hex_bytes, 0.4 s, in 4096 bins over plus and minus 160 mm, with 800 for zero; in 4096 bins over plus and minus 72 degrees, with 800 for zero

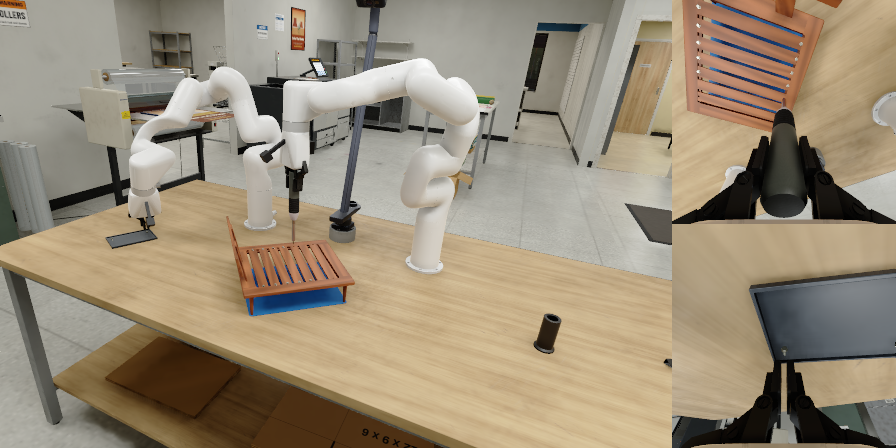R -661 602 1378, -20 93 32, -84 0 -54, 5. L -104 357 1170, -1 100 -1, -58 0 82, 32. Camera 646, 2 38 92, 100 -5 0

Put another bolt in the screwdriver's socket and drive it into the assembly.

80F8058287F67FF7EBE9F7F680981B800800800FFF
